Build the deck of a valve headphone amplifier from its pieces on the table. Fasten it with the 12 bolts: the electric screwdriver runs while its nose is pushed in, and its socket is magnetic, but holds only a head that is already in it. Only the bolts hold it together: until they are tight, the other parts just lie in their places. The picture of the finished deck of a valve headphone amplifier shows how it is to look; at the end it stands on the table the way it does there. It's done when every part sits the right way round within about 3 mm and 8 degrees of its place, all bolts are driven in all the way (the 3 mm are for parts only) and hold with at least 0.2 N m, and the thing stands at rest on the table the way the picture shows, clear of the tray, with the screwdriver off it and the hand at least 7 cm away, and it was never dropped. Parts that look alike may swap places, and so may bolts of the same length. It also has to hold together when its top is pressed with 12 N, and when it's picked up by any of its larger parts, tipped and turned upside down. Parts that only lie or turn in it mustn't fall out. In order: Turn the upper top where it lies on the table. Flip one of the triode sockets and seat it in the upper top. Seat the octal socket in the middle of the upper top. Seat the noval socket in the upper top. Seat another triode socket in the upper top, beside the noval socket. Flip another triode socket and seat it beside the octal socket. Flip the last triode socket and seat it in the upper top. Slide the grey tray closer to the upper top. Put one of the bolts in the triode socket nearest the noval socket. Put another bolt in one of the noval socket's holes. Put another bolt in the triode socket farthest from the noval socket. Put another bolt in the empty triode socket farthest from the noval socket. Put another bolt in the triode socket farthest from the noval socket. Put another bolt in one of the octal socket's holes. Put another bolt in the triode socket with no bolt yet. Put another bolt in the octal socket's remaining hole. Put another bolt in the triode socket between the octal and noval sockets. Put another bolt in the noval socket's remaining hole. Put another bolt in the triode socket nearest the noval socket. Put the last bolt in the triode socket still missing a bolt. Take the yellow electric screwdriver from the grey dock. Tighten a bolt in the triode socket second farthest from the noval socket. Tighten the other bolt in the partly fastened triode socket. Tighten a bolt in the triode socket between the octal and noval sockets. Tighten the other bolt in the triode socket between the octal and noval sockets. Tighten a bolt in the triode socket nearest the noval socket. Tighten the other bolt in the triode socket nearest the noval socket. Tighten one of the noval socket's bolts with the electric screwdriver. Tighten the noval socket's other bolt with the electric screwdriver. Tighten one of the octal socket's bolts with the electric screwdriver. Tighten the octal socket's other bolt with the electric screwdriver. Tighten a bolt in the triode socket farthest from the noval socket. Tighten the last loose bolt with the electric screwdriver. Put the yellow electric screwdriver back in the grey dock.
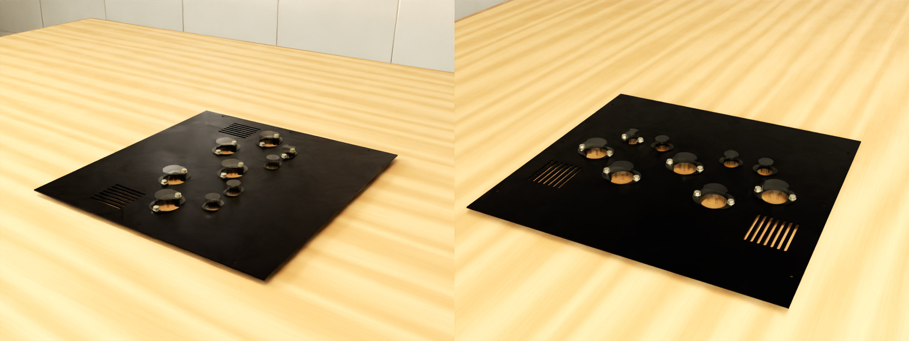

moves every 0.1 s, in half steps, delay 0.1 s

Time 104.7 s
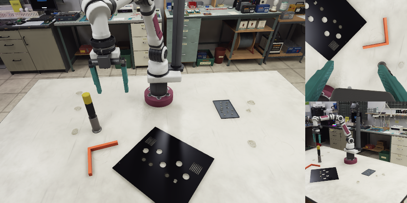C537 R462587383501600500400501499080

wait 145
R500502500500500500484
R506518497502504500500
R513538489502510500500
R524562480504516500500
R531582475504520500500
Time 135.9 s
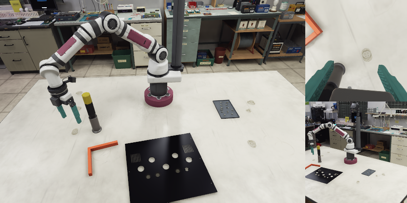C537 R401640405502600500411502545079

R468556517500506504500
R485550507
R496532504
R500514502
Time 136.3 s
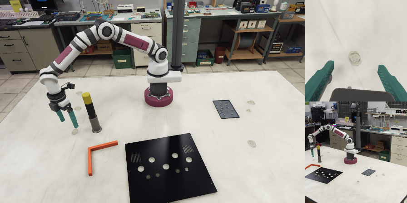C537 R396651408501600500413501548079

hold
hold
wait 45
R500500500502496500460
R502502498506486499500
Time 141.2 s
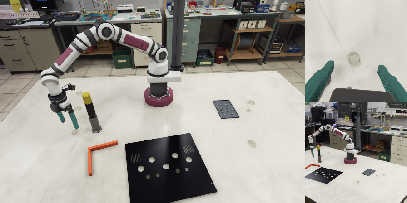C537 R396651408500600500413500549079

R502502498510474497500
R504502496516462496500
R504506496520454496500
R506516497521452494500
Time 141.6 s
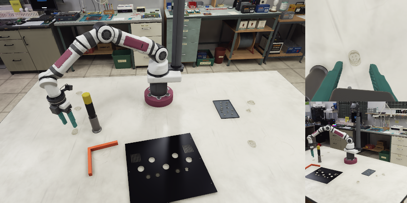C537 R396652408502600507406499533041

R506526499519458494500
R504534502512474497500
R502534502506488499500
R500520502
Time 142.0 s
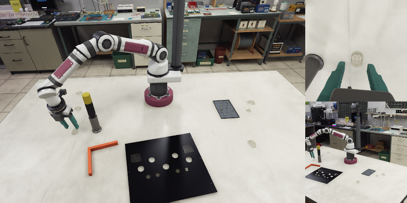C537 R397656408501598520400500505039

hold
hold
R500500500
hold
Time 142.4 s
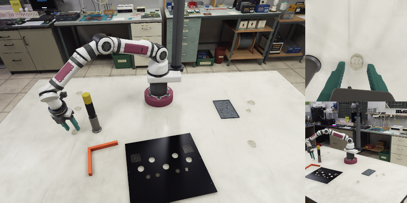C537 R397659408501598521400500504039

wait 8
R500506502
R500516504
R498522504
R498522504
R500518504
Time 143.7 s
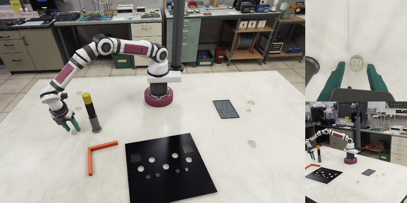C537 R397661408501598521400501504039

R500514504
R500508502
R500506502
hold
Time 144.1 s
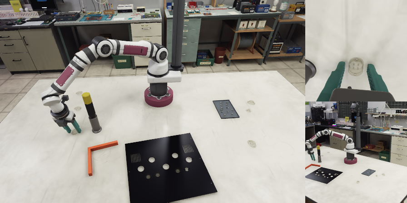C537 R397664409501598521400500504039

hold
R500500500500500500460
hold
hold
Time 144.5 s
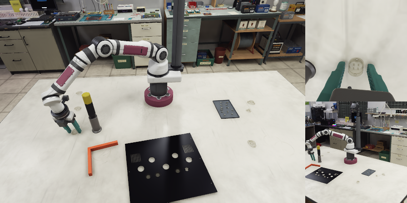C537 R397665409501598521400500504039

hold
hold
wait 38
R500496500
R500484500
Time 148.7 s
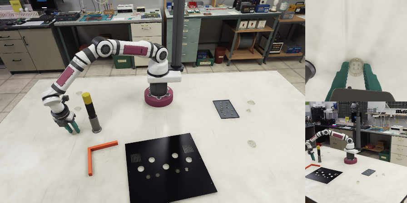C537 R397665409501598521400500504026

R500468500
R498456504500502502500
R495454508500506502500
R490456519500516504500
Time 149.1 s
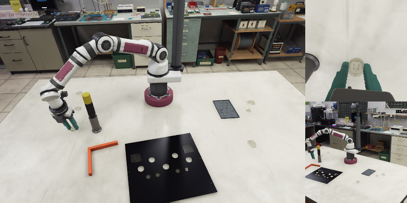C537 R397658410500598520400499505026

R485462533500526504500
R483472549499534506500
R490484559500540504500
R502500566500544502500
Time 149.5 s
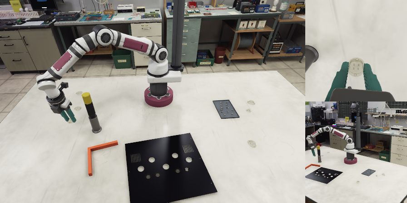C537 R394651417501598519403496524026

R515512570500546498500
R527522571501548494500
R536526570501548492500
R536530560501542494500
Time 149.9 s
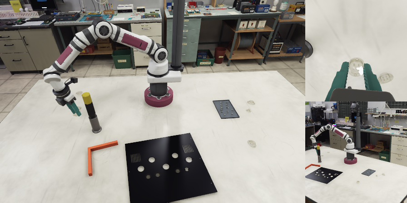C537 R398654432509598517416498555026

R532530545501532494500
R522534526500518496500
R509538511
R504532500
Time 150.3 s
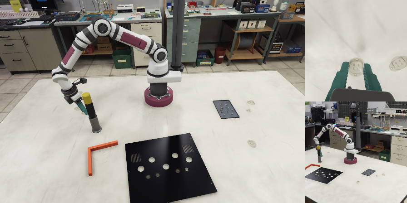C537 R403661440515598514428501570026

R500520498
R500510500
R500506500
hold
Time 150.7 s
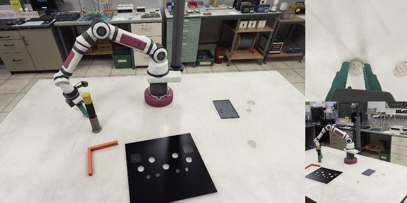C537 R403665440515598515428500570026

hold
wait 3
R500500500500500500515
R500500500500500500511
hold
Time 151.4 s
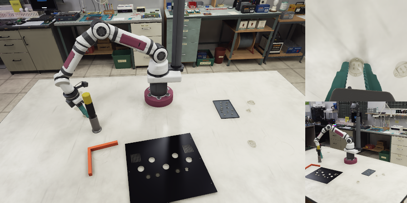C537 R403665440515598515428500570028

hold
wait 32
R500488500
R500470498500502500517
R498454498498512498500
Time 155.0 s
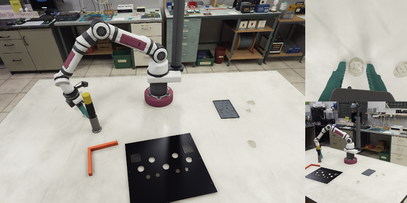C537 R403664440515598515428500570037

R496450500498528496500
R494460501499544492500
R492476503497556488500
R493490505496564484500
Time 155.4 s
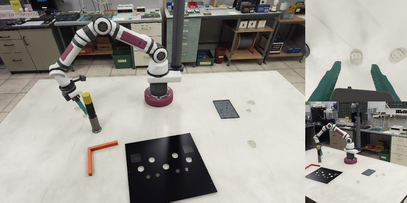C537 R403655439519598511442503581054

R495496508496566484500
R497498508498566482500
R495500508498566480500
R495502506496564478500
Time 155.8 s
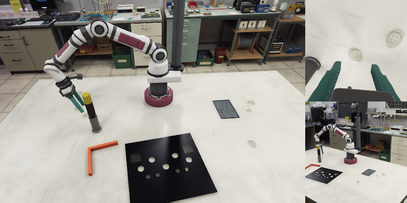C537 R402653441533594496485509598054

R495502506494564475500
R497504506495562473500
R497506506497562470500
R498510504497558468500
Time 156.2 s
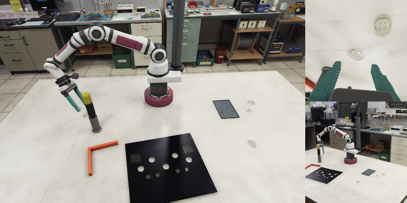C537 R401653442542587476531511594054

R498512504495554469500
R502520500494544475500
R505528494498528484500
R505526492499514492500
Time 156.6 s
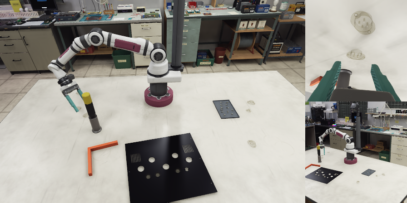C537 R401656442548576457565502576054

R502514496
hold
hold
hold
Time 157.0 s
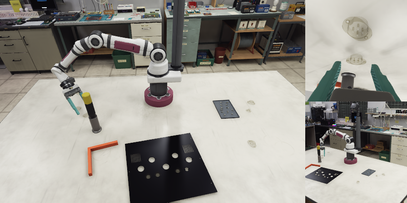C537 R401659441548574453570500571054

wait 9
R504506496
R509514491
R511518487
R511516487
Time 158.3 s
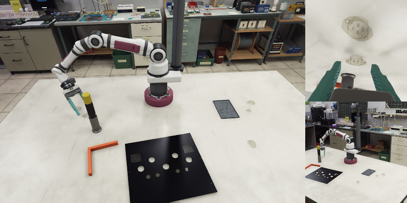C537 R402661440548575453570500571054

R509514491500498500500
R507510495
R502506496
R502504498
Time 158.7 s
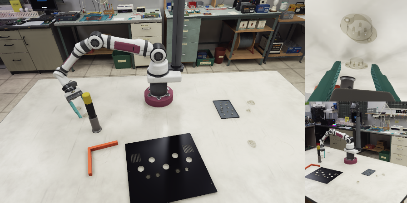C537 R404664438548574454569500572054

hold
hold
R500500500500500500460
R500500500500500500460
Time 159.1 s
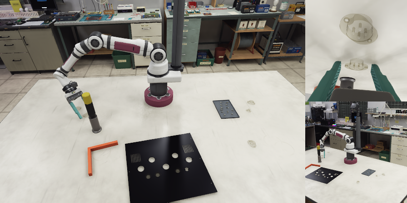C537 R404664438548574454569500572054

R500500500500500500460
R500500500500500500490
R500500500500500500490
R500500500500500500490
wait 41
R500490500
R502468500
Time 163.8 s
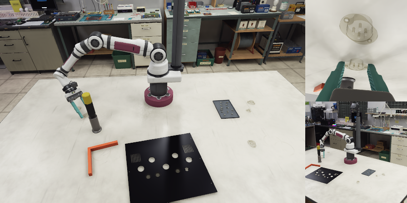C537 R404664438548574454569500572041

R504442502500500498500
R506418503502500496500
R518406500511502493500
R545406494525504486500
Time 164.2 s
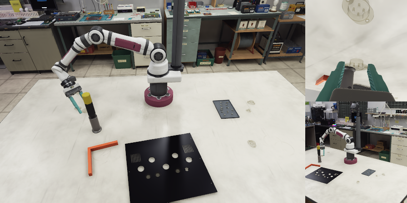C537 R405654438548575454570500572041

R567414488540506484500
R582422482550506485500
R590430480553506487500
R596436483557506493500
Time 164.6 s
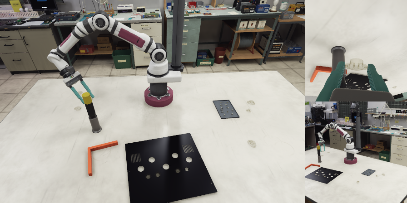C537 R416636436552580471572477565041

R598444483560502502500
R595454477565500512500
R589472468566498522500
R578494459563496530500
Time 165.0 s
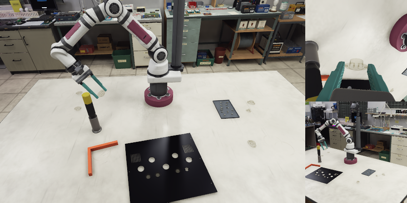C537 R436625432550587505575455548041

R567516450561494538500
R553538445554496545500
R542556442547496553500
R528572440538496560500
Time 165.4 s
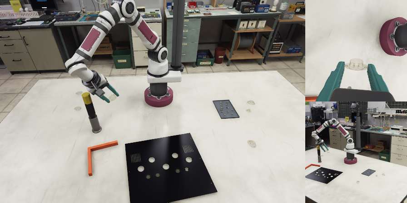C537 R450627423526586544585458531041

R518584441531496559500
R513594447519496554500
R512594459508496543500
R509588473501496528500
